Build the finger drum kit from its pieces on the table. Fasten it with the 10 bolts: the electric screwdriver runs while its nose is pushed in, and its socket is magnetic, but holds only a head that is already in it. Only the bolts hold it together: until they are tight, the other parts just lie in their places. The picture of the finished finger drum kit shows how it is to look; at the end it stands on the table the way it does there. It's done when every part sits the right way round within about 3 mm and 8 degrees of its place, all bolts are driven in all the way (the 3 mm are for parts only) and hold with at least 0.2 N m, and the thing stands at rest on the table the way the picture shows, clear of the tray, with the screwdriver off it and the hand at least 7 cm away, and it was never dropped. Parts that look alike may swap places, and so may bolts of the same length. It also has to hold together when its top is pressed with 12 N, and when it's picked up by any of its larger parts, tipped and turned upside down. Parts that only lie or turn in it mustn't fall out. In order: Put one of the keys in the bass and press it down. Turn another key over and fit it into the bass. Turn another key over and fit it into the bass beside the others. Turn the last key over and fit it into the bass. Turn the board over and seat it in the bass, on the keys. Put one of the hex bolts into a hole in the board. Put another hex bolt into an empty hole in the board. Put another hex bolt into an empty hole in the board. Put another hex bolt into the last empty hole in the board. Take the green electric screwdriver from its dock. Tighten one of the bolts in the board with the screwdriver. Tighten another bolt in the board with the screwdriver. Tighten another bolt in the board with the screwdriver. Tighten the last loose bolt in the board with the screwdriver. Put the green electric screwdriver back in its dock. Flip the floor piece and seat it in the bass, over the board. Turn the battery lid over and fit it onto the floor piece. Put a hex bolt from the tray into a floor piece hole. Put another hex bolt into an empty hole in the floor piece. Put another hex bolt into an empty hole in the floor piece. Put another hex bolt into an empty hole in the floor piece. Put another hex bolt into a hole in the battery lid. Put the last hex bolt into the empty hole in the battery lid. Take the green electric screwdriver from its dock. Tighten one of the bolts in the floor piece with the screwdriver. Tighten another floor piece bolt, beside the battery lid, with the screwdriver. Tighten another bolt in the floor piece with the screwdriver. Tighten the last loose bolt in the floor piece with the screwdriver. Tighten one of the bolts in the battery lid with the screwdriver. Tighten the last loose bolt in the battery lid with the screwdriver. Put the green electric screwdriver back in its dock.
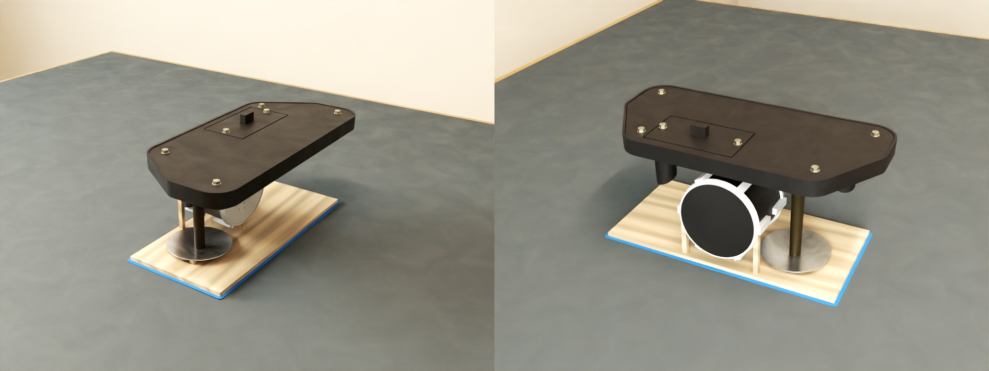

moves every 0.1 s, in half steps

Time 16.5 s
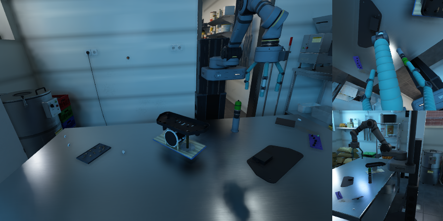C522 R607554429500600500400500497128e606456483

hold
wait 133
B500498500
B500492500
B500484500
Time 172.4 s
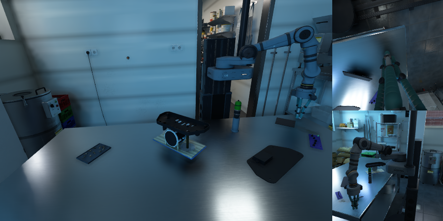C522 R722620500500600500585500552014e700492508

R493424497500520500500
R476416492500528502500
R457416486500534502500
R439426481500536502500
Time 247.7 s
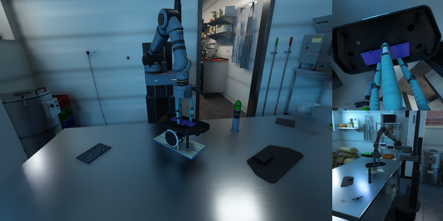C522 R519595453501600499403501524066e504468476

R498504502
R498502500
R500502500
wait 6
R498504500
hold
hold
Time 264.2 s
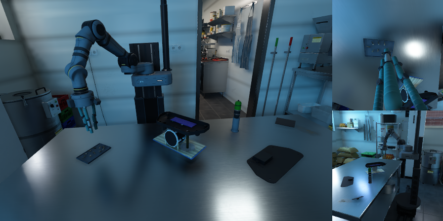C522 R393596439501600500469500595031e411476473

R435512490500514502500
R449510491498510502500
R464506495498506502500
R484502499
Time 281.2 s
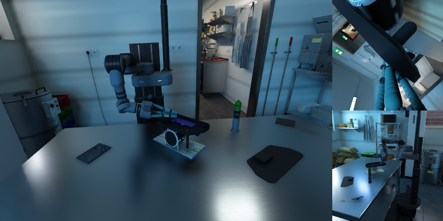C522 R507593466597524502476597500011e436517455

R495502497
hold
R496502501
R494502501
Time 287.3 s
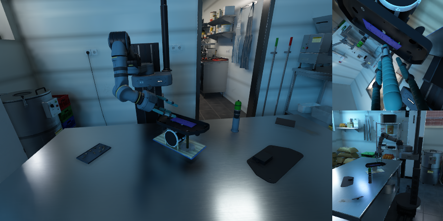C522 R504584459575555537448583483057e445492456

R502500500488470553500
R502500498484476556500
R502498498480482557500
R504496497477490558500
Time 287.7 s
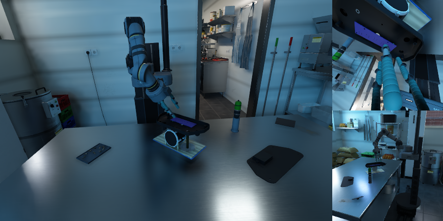C522 R504584458540584537423552464057e463477464

R503496495470496557500
R503496493465500552500
R506496491458504547500
R508502490462508534500
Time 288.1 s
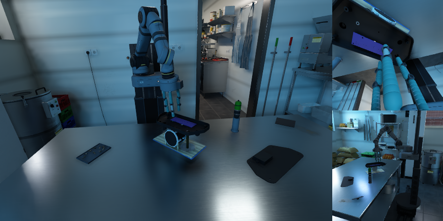C522 R506583456507599511410511457057e479465479

R511512494471506520500
R507514495482504512500
hold
hold
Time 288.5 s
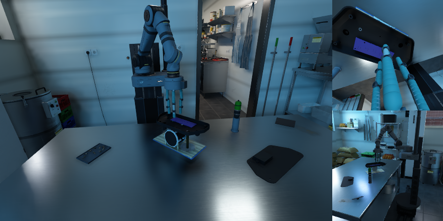C522 R507585455500600500408500460057e486463483

hold
hold
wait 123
R500500502500502500483
R502504512500526500500
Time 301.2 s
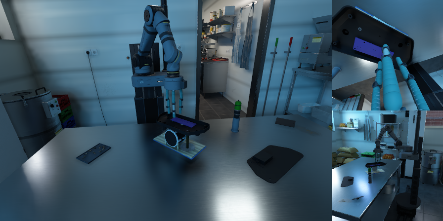C522 R507585455500600500408500460055e487463483

R505508524500552500500
R504510530500570500500
R504510530500576500500
R505512526500566500500
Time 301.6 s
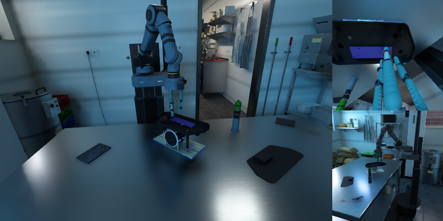C522 R507587461500600500400500507040e489462485

R504516522500550500500
R501512514500530500500
hold
hold
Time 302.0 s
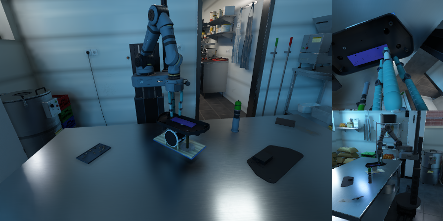C522 R508589464500600500405500532040e492462485

R500500500
hold
hold
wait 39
R500500500500500500488
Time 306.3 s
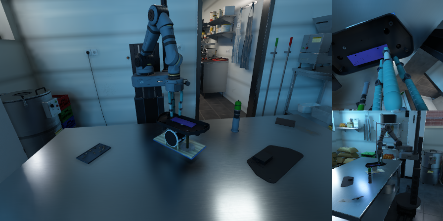C522 R508589464500600500405500531039e492462485

R500502500
R500508500500502500500
R500510502
R498510502500502500500
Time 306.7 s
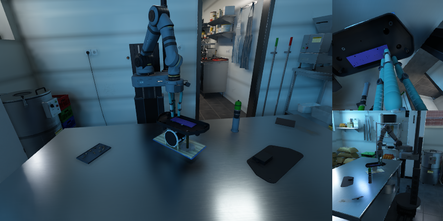C522 R508590464500600500405500532028e492463484

R500510500
R500510500500502500500
R500508500
R500508500
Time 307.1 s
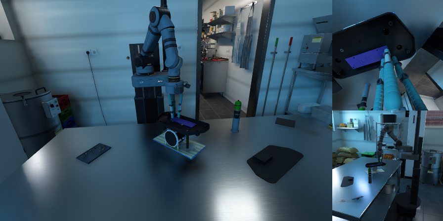C522 R508593464500600500406500533028e493465483

R500508500
R500508500
R500508500
R500500500
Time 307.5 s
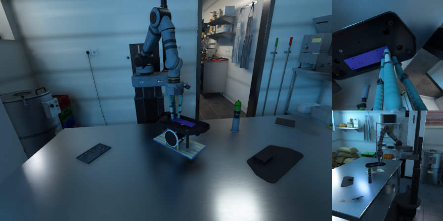C522 R508594464500600500406500533028e494465482

hold
hold
hold
hold
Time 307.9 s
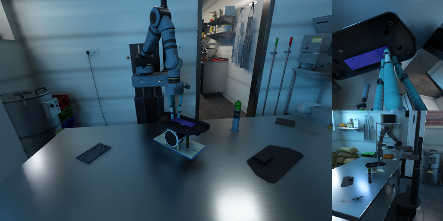C522 R508594464500600500406500533028e494465482

hold
hold
R500500500500500500487
hold
R500502500
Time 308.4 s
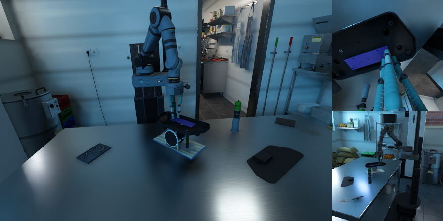C522 R508594464500600500406500533022e494465482

hold
hold
hold
R500500500500500500490
hold
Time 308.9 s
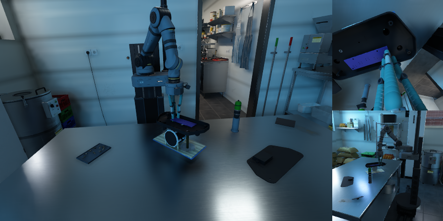C522 R508594464500600500406500533021e494465482

hold
hold
hold
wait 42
R498500498
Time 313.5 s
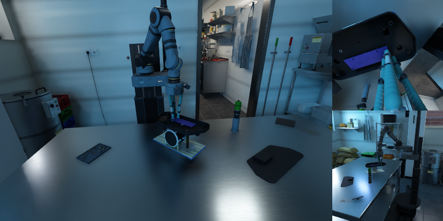C522 R508594464500600500406500533021e494465482

R493492493
R487482484500496500500
R480480469500478500500
R473486456500456500500
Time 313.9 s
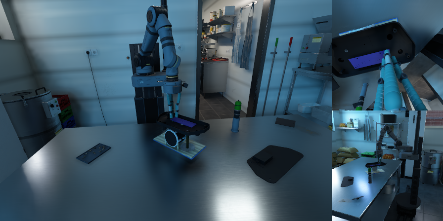C522 R504590459500600500402500522021e490464482

R471492445500436500500
R474498440500424500500
R477506445500432500500
R483514454498448500500
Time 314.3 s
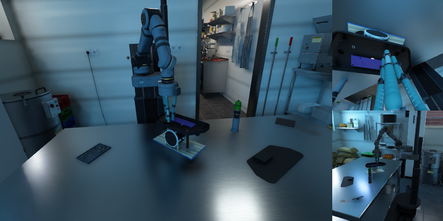C522 R499591447500600501404500472021e483467476

R491520473498472500500
R496522491
R500514500
R500504502
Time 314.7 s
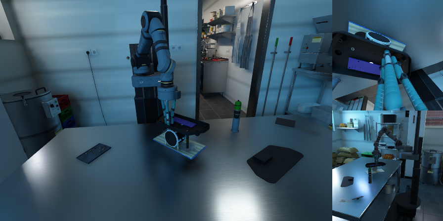C522 R498594445500600500406500465021e483470473

hold
R500500500500498500500
hold
hold
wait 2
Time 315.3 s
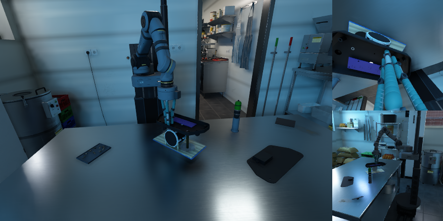C522 R498594445500600500407500464021e483470473

R500504500
R500508500
R500508500
R500508500
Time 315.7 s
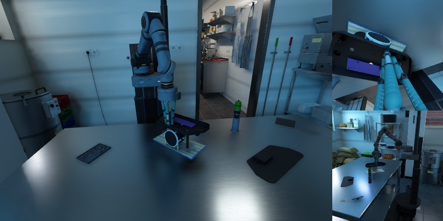C522 R498596445500600500407500464021e484471472

R500508500
R500500500
hold
hold
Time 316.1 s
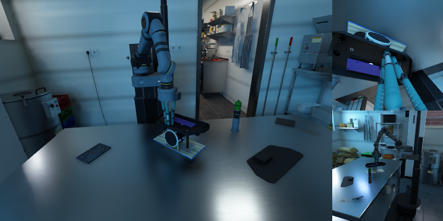C522 R498596445500600500407500464021e484471472

hold
hold
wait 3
R500500500500500500515
R500500500500500500508
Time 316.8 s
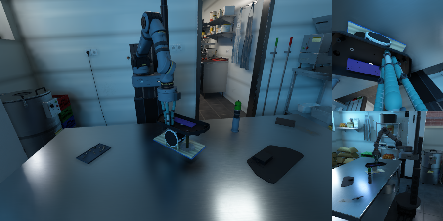C522 R498596445500600500407500464022e484471472

R500498500500500500511
R500496498
R502494500500504500500
R505488503500524500500
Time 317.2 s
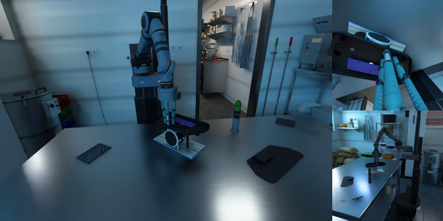C522 R498595445500600500406500465033e483471473

R509484506500546500509
R514486508500564500500
R516492509500572500500
R509496506500548500500
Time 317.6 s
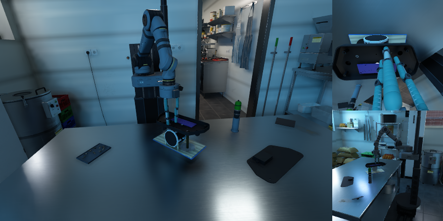C522 R501592447500600500400500509042e485469475

hold
hold
hold
hold
hold
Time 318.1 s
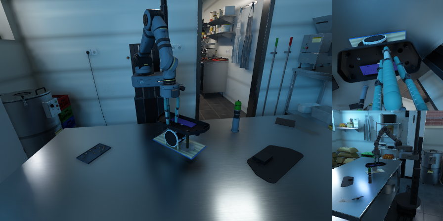C522 R501592447500600500401500516042e486468475

hold
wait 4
R500502500500502500476
R500506500
R500508500500504500500
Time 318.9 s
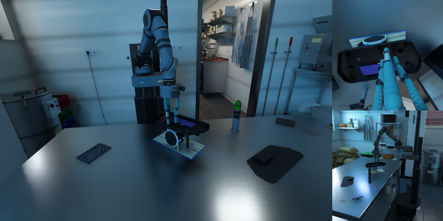C522 R501593447500600500401500516030e486469475

R500510500500504500500
R500510502502504500500
R500510500
R500508498
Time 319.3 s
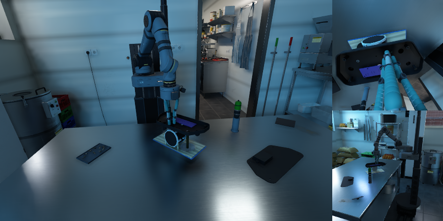C522 R501595447500600501402500519018e487470473

R500508500
R500508502
R500508502
R500508500
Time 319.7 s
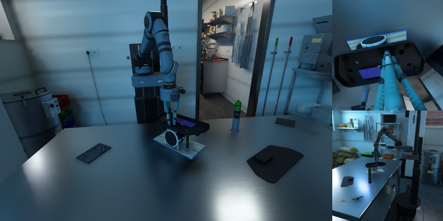C522 R501596447500600501402500519018e487471472

R500508500
R500500500
hold
hold
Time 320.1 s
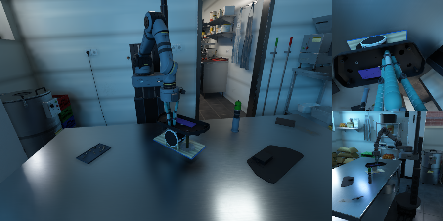C522 R501597447500600501402500519018e487471472

hold
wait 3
R500500498500500500490
R498502498
hold
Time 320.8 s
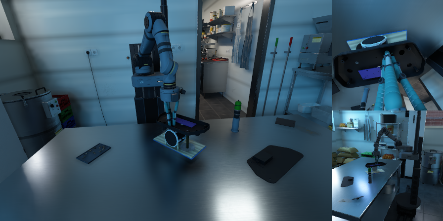C522 R501597447500600501402500519013e487472472

hold
R500502500
hold
hold
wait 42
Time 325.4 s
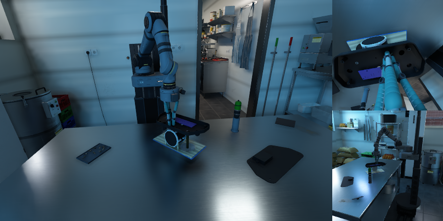C522 R501597447500600500402500519012e487472472

R500498500500498500500
R501484504504492497500
R500472508509484494500
R498474513521468484500
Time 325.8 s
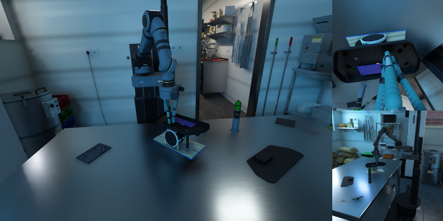C522 R501593448503600505401502510012e485470473

R501482518531456470500
R506486519532458455500
R506490519526466444500
R507490517518478437500
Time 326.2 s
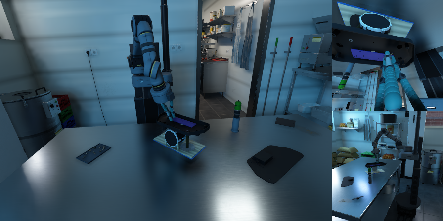C522 R502590453530591530408536485012e471475466

R507490515514488434500
R506490511507498433500
R506492509504508434500
R504492509500516439500
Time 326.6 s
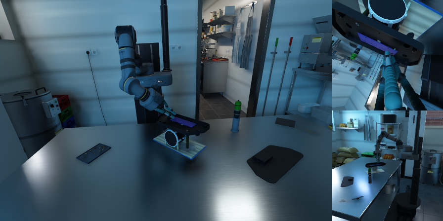C522 R504588455569565533435575487012e453486458

R504490509497524442500
R503490507495532444500
R503494506498538449500
R501500506500536459500
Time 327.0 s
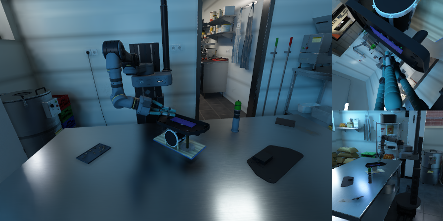C522 R504586457594533512467594497012e437501454

R499506506501530471500
hold
R500502502499504496500
R500500500500500500500
